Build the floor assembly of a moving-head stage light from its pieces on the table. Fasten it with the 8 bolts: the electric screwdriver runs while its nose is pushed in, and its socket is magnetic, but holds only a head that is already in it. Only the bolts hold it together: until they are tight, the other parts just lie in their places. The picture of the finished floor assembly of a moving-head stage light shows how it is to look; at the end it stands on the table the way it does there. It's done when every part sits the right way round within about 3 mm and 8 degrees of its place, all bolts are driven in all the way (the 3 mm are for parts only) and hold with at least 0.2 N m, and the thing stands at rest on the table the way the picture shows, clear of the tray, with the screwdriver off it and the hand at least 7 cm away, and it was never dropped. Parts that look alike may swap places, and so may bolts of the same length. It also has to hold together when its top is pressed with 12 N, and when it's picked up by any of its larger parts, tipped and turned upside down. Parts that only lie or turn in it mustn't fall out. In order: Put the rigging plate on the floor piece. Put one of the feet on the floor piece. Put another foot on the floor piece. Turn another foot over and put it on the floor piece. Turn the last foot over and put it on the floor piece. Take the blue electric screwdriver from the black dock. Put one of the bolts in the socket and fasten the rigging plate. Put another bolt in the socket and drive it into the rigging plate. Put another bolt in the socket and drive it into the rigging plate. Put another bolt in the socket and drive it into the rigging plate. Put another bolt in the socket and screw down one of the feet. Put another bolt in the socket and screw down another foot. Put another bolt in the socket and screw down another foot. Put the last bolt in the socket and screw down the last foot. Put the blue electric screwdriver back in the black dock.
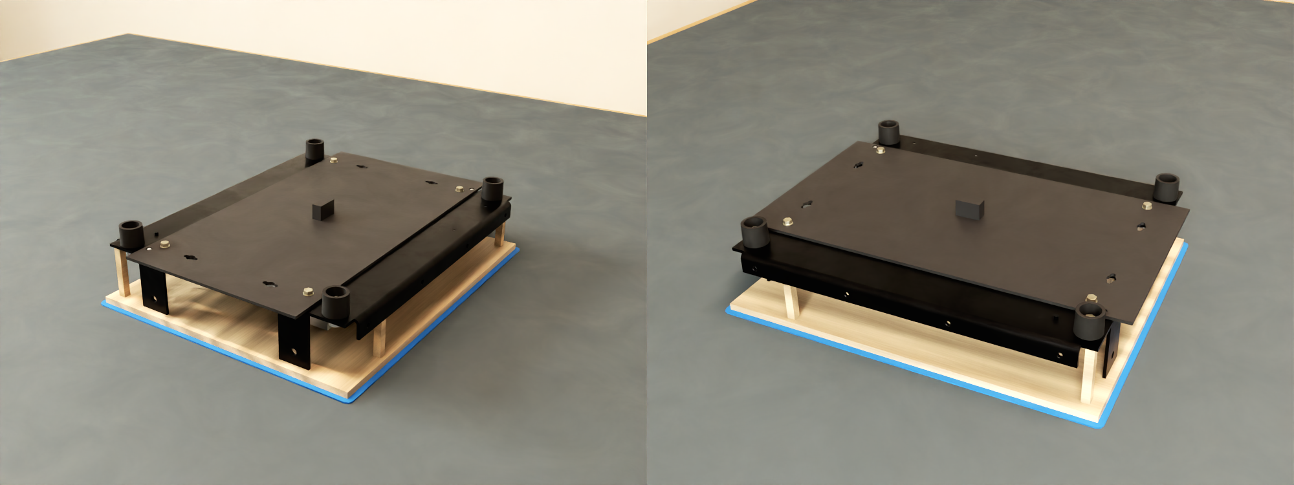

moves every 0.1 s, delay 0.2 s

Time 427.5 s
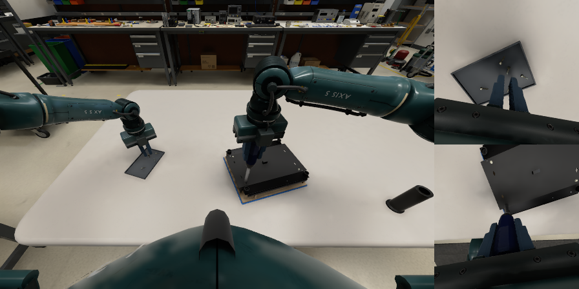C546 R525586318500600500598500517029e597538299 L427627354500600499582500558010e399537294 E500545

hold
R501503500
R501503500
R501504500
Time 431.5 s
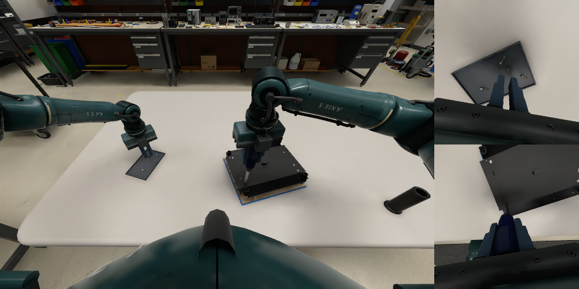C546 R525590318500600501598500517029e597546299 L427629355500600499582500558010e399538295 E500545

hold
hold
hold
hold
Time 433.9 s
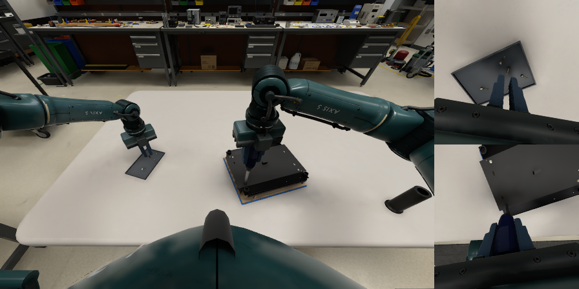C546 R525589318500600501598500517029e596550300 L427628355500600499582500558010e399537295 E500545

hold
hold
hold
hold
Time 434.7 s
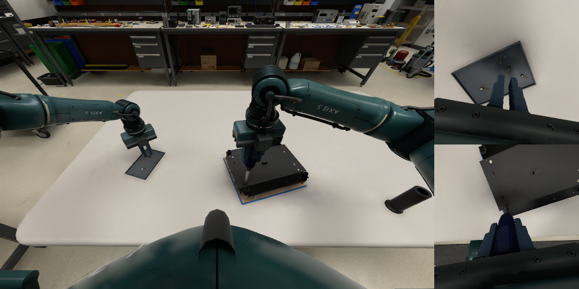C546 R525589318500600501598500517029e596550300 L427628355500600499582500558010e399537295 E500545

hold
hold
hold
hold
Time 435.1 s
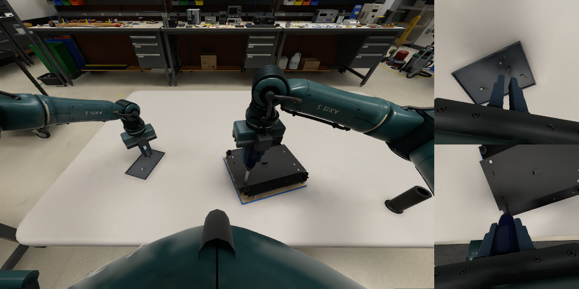C546 R525589318500600501598500517029e596550300 L427628355500600499582500558010e399537295 E500545

hold
hold
hold
hold
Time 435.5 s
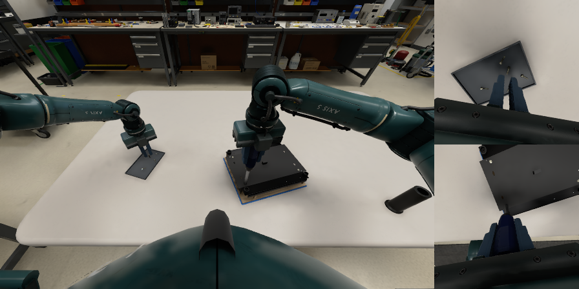C546 R525589318500600501598500517029e596550300 L427628355500600499582500558010e399537295 E500545

hold
hold
hold
hold
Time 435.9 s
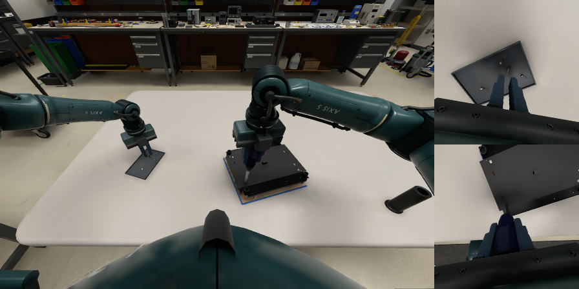C546 R525589318500600501598500517029e596550300 L427628355500600499582500558010e399537295 E500545

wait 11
L500502501
L500504501
L500505501e498508499
L500505501
L499506501500500500500
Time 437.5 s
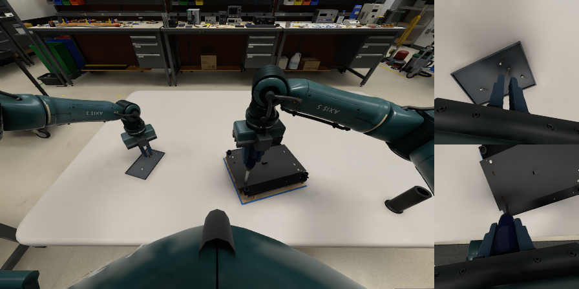C546 R525589318500600501598500517029e596550300 L427628355500600499582500558010e399538295 E500545

L500506501500501500500
L500506501
L499505501
L499505501
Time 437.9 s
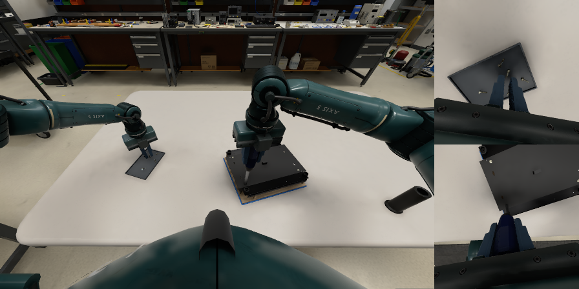C546 R525590318500600501598500517029e596550300 L426631355500600499582500557010e399540295 E500545

L500506501
L500506500
L500505500
L500504500
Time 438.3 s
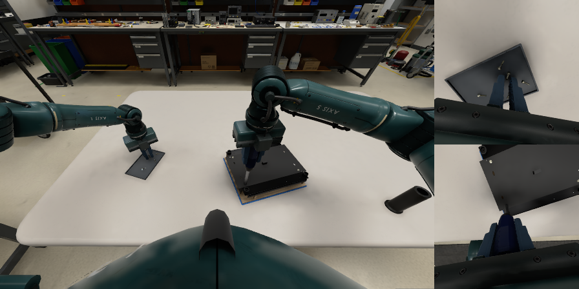C546 R525590318500600501598500517029e596550300 L426633355500600499582500557010e400542296 E500545

L501504500
L500500500
hold
hold
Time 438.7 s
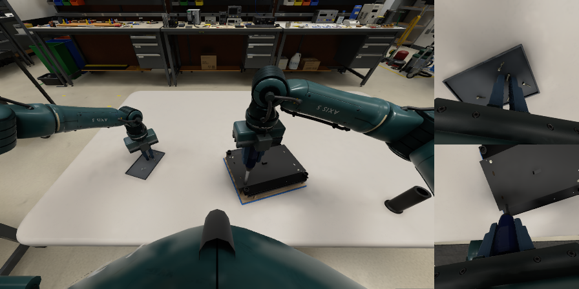C546 R525590318500600501598500517029e596550300 L426634355500600500582500557010e400543296 E500545

hold
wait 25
L500501501500500500497
L500501501500500500509
L501501500500500500497
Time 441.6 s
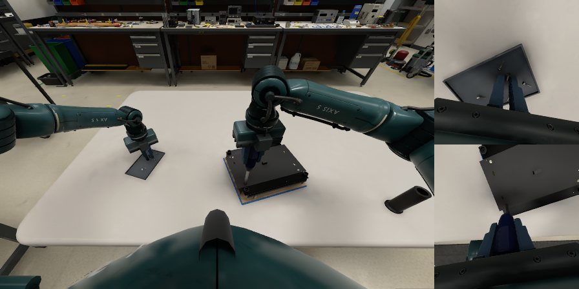C546 R525590318500600501598500517029e596550300 L426634355500600499582500557010e400542296 E500545

hold
L500500500500500500497
hold
L500500500500500500497
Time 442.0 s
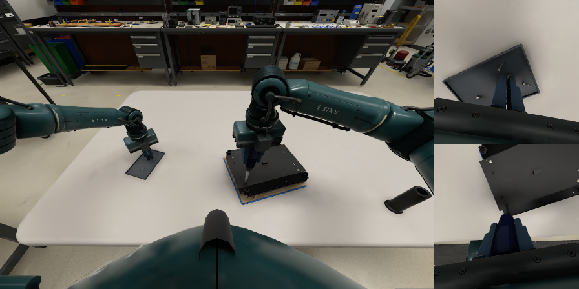C546 R525590318500600501598500517029e596550300 L426634355500600499582500557002e400542296 E500545

L500497500
L500493501
L500488501500500500509
L500484501
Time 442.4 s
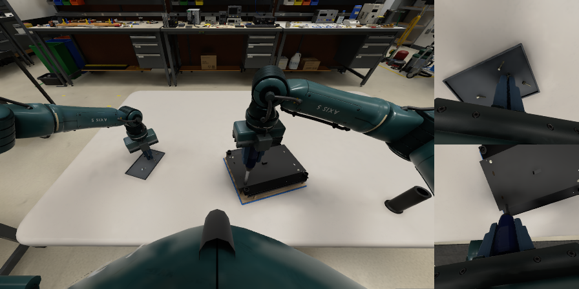C546 R525590318500600501598500517029e596550300 L426633355500600500582500557002e400542295 E500545

L500487501
hold
hold
hold
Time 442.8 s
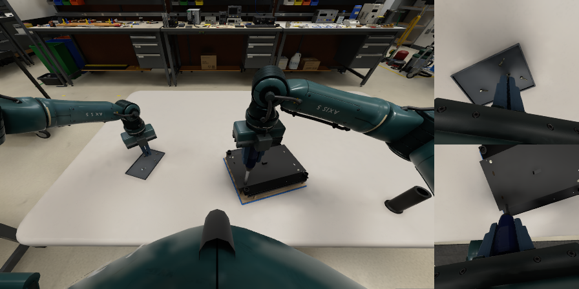C546 R525590318500600501598500517029e596550300 L426628355500600500582500557002e398539295 E500545

hold
hold
hold
hold
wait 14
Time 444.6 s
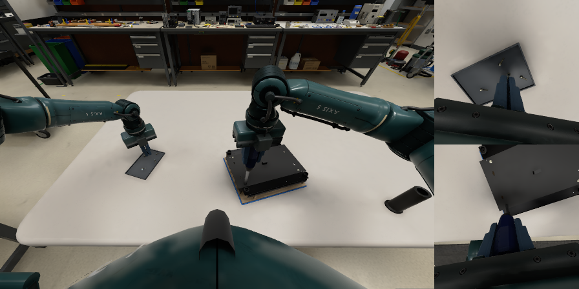C546 R525590318500600501598500517029e596550300 L426628355500600500582500557002e399539295 E500545

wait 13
L501500500500501500500
R501505499 L502498499500504498500
R501503499e502495499 L505496499499509494500
R501500499 L509494498499516490500
R501497500e501489500 L514492496500522486500
R500493500 L518491494501527482500
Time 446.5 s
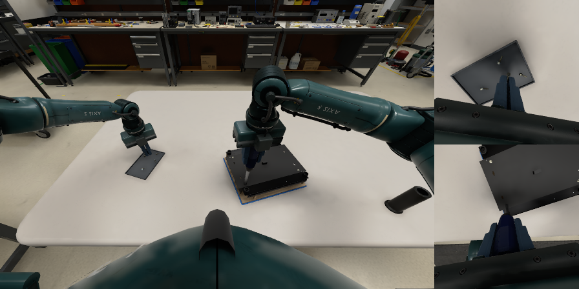C546 R525590318500600501598500517029e596549299 L427627355504600499586497551002e398539294 E500545

R499487500 L521490494503530479500
R495478502 L523492492506531477500
R490476505e490479506 L523493492509530477500
R482474510e482473509 L524494493511529477500e494519493
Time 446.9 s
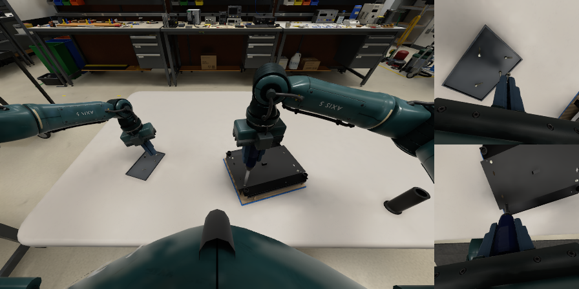C546 R525587317500600500598500517029e596546299 L434624353528596495595473516002e394544291 E500545

R475476513e475474511 L524494493513528477500
R468480516e468475511 L524495492515527476500
R463482520 L524492492517526475500
R461488521 L524495492519524476500
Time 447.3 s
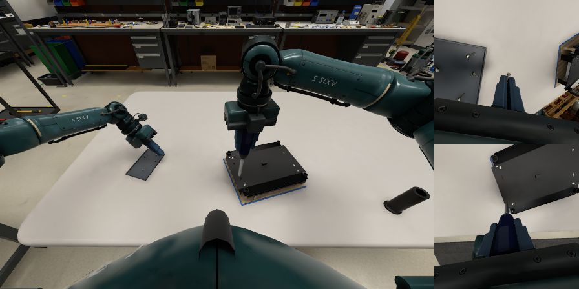C546 R518577321500600500598500518029e589537303 L444621349555583491578445471002e391551288 E500545

R460491521 L524495493521522475500
R459495521 L524495492522520475500
R460498521 L523495492524517475500
R466502519 L522495493525515474500
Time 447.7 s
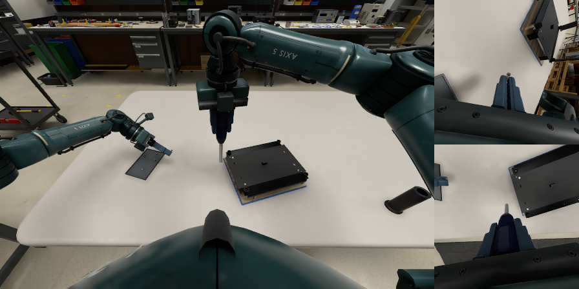C546 R501571330500600499598500517029e571530308 L455618347578561487537437432002e392561286 E500545

R472504516 L522495493526513474500
R481504511 L522495493526511475500
R489504506 L521495493525508476500
R495502503500500501500 L521496493522505480500
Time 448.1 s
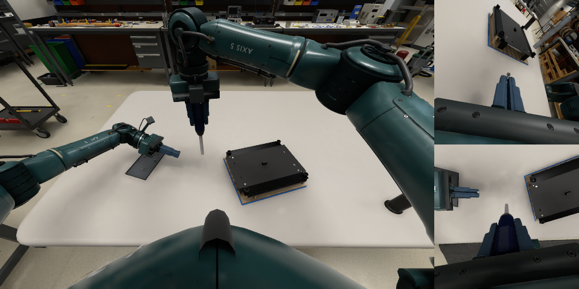C546 R486571338500600499598500518029e554529308 L465616344593534485499461408002e395572284 E500545

L521497493517503485500
R500499500 L522498493510502491500
L520499494505500495500e503505500
L518500495
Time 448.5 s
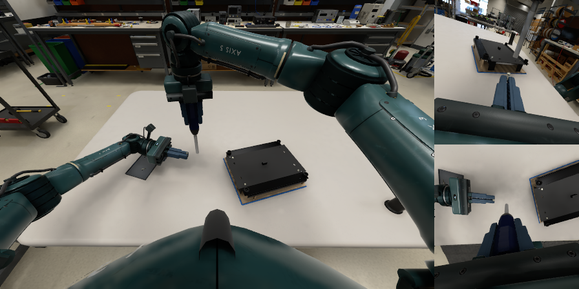C546 R483572339499600499598501518029e550529308 L474614341598510483484495401002e401581283 E500545

L514500496
L511500497
L507501498
hold
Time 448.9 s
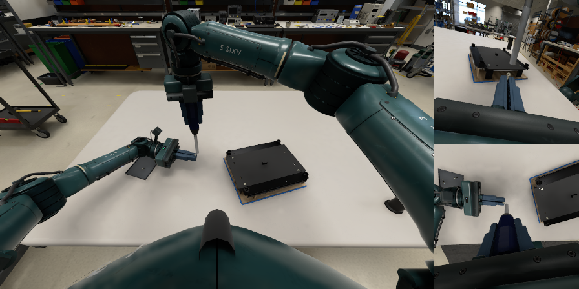C546 R483572339499600499598501518029e550529308 L481614339598507484484500401002e402583282 E500545

hold
hold
hold
hold
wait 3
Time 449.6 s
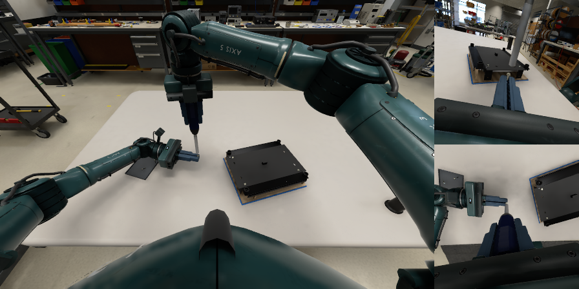C546 R483572339499600499598501517029e550529308 L483614339598507484484500401002e402583282 E500545

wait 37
R500500500
R500503500
R500507501
R501508501
R500508501 L500499500
R500505501
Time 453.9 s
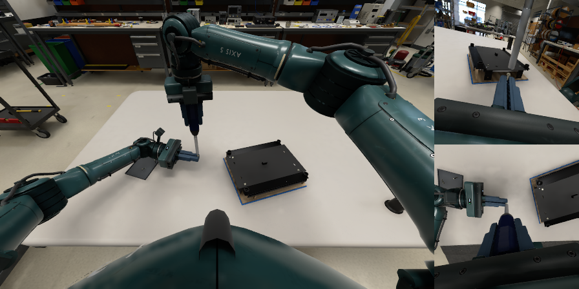C546 R483574339499600500598501518029e550530308 L483614339598507484484500401002e402583282 E500545

R500502501
R499500501
R498500500
R498501498
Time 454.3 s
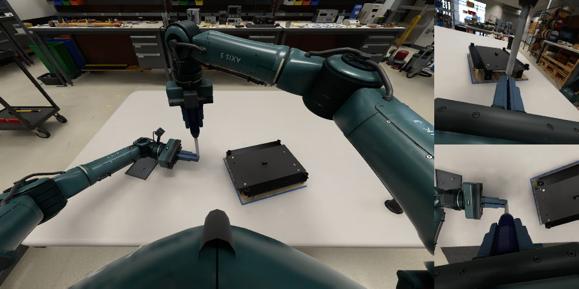C546 R483576340499600499598501518029e550531308 L483614339598507484484500401002e402583282 E500545

R499501496
R501501497
R503501499
R503501501
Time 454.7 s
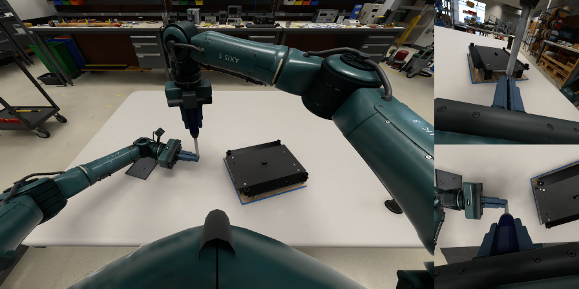C546 R483576339500600500598500517029e550531308 L483614339598507484484500401002e402583282 E500545

R503501502
R501501502
R500502502
R499505501
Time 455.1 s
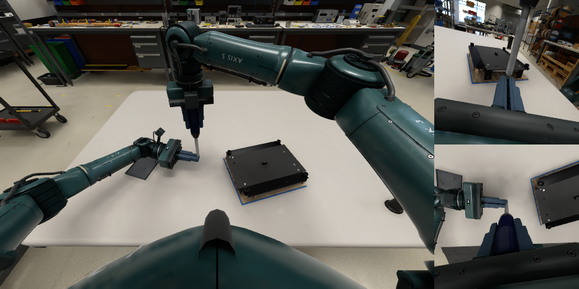C546 R484576340499600500598501518029e551532309 L483614339598507484484500401002e402583282 E500545

R499509500
R500507499
R500504499
R500503499
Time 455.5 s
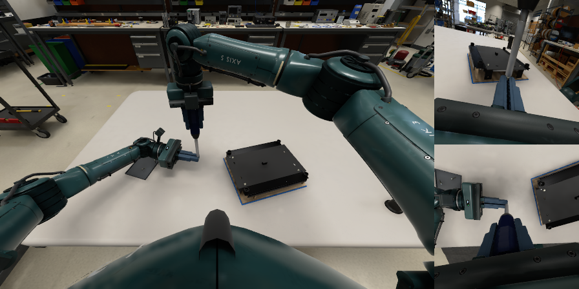C546 R483577340499600499598501518029e551532309 L483614339598508484484500401002e402583282 E500545

R500503499
R501503499 L501498500500500499509
R502503500
R501503501
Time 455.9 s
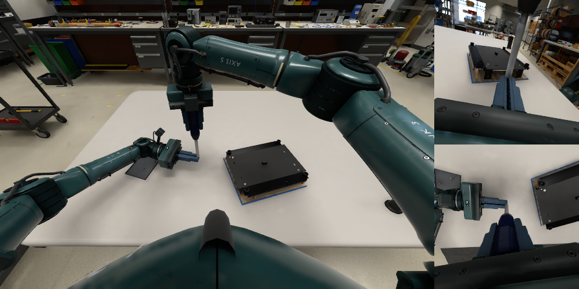C546 R483578340499600499598501518029e551533309 L483614339598508484484500401003e402583282 E500545

R500502501
R499500500
R499497499
R500497499 L500498500
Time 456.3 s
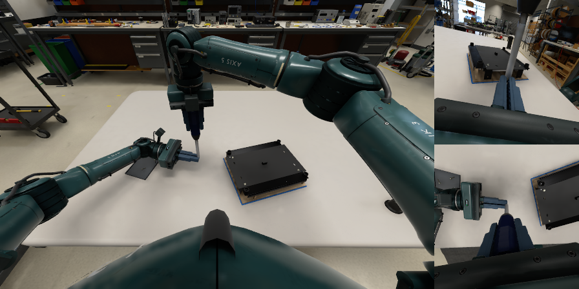C546 R484578340499600499598501518029e551533309 L483614339598508484484500401003e403583283 E500545

hold
hold
hold
hold
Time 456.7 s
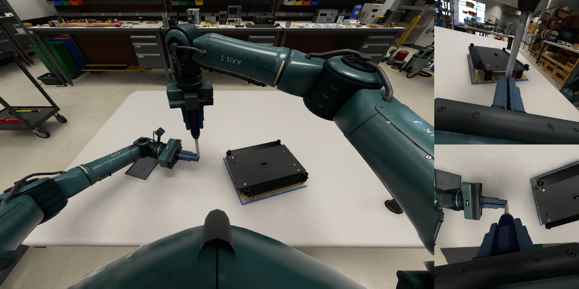C546 R484577340499600500598501518029e551532309 L483614339598507484484500401002e402583282 E500545

hold
hold
L500500500500500500515
L500500500500500500508
hold
R500499500
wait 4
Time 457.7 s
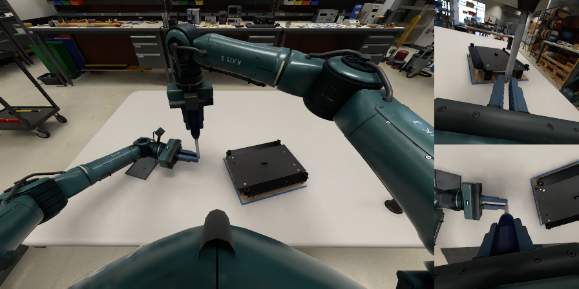C546 R484577340499600500598501517029e551532309 L483614339598507484484500401010e402583282 E500545

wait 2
R500498500
R500496500
R500495500
R500493500
R500491500
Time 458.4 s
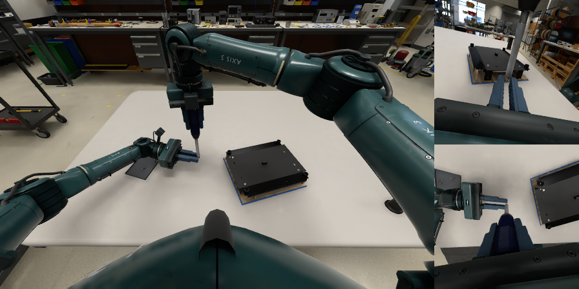C546 R484576340499600499598501517029e551532309 L483614339598507484484500401010e402583282 E500545

R500490499
R500490499
R500493500
hold
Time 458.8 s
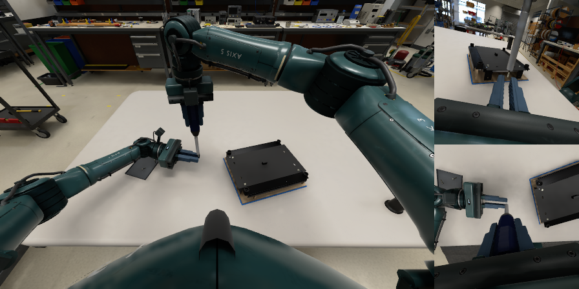C546 R484573340499600499598501518029e551530308 L483614339598507484484500401010e402583282 E500545

hold
hold
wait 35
R502497500 L496500501
R506494501 L493500501499500501500
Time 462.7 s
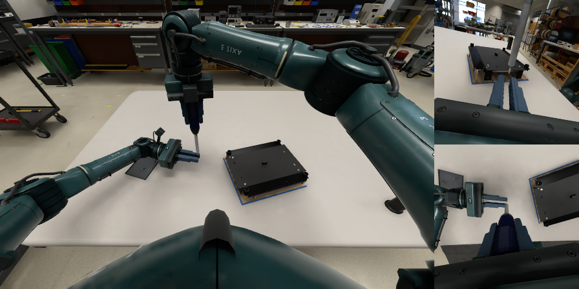C546 R484572340499600499598501517029e550529308 L483614339598507484484500401010e402583282 E500545

R515492504 L489499499496500503500
R524492506 L488499496491499505500
R533493508 L488500493483498510500
R540494510 L489500489477497514500
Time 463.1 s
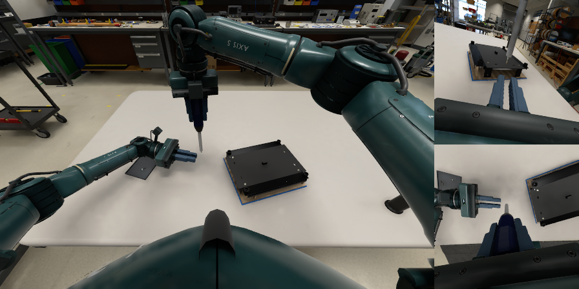C546 R488570341499600500598501517029e553529308 L480614338598509484484495401010e401582282 E500545

R545497511 L490501487472494517500
R547501512 L491501486469492518500
R546503512 L490501486468490519500
R546504512 L488502486468489520500
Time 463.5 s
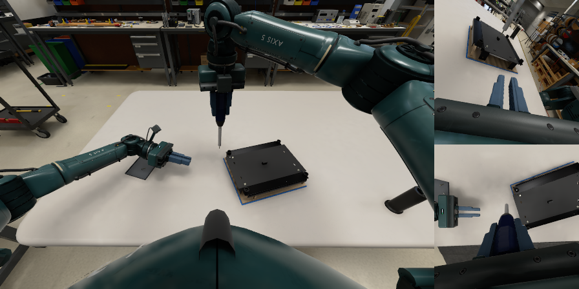C546 R505568345499600500598501518029e567528308 L475614333596524484496458409010e393575279 E500545

R546504511 L486503488469487519500e484472496
R546505512 L485503489470485519500
R547506512 L483503491470483519500
R547506512 L482503493471482519500
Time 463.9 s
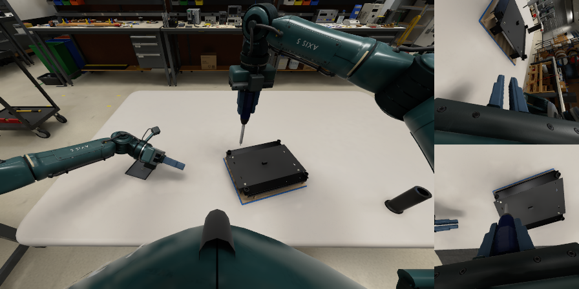C546 R525570350499600500598501518029e581530305 L470614328589543485526425440010e385564277 E500545

R547507512 L482504495472480519500
R547509512 L481504495473478519500
R545511511 L480505496475477518500
R543512511 L480505498476476518500
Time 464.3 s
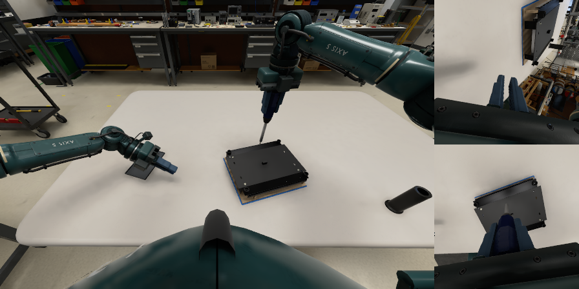C546 R546573356499600500598501518029e592533301 L462616324578561487559421486010e381554275 E500545

R539513510 L480505500476474518500
R533513508 L480505501478473518500
R522510505501500499500 L480505501480472517500
R514507502 L480505502481470517500e502482503
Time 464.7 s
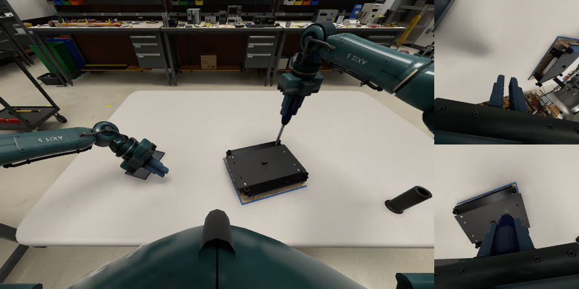C546 R563579361499600499598501518029e600536297 L454618324565576489573443537010e379547274 E500545

R506504501 L480505504483469517500
L481506505485469517500
L480507505485467516500
L480505507487466516500e504494504
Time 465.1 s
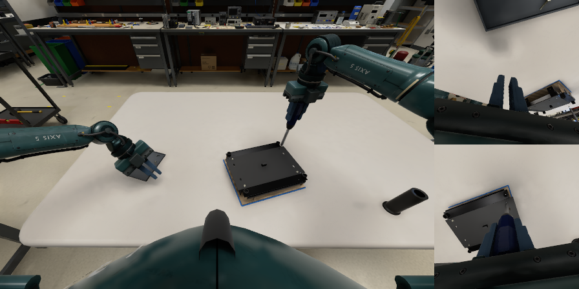C546 R569585362500600500598500517029e603538295 L446622325548587492557475578010e379542275 E500545

L481505509490466516500e503500504
L482505510491465516500
L483505511493465515500e507498508
Re500500500 L484507511494465515500
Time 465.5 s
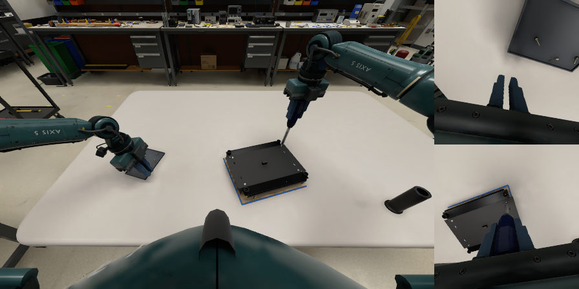C546 R568583362500600500598500518029e602538295 L438623329530595496515500599010e380538276 E500545

L486505513496465514500e509499511
L487504514499467513500
L488507514500473511500
R500498500 L492504516501480508500
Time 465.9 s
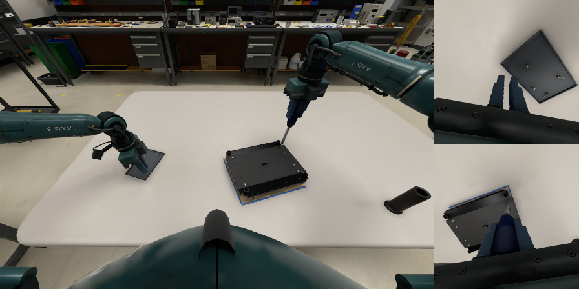C546 R568583362500600500598500518029e602537296 L431625334510599498464505593010e384535281 E500545

L495504515500488504500
L496505512500495502500
L497503509
L499502506
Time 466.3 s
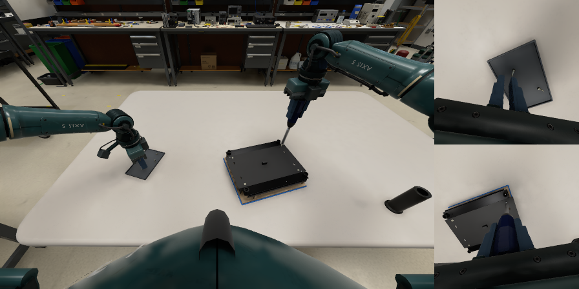C546 R568582362500600500598500517029e602537295 L428627341501600500441501581010e388536286 E500545

L500501503
hold
hold
hold
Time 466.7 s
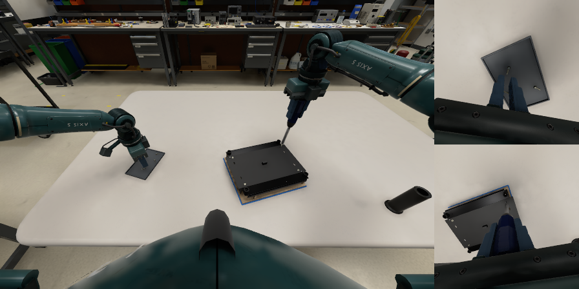C546 R568582362500600500598500517029e603537295 L427628343500600500441500581010e390537287 E500545

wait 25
R500500500
R499501501
R499501502
R499502503
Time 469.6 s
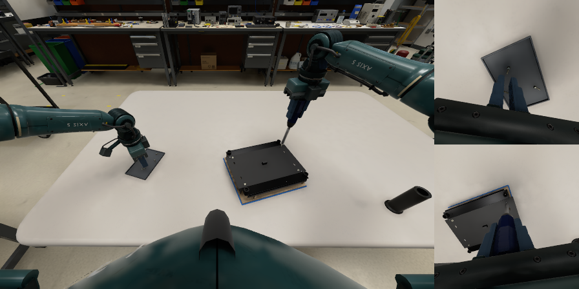C546 R568582362500600500598500517029e603537295 L427628343500600500441500581010e390537287 E500545

R500502502
R500502501
R500501500
R499502500
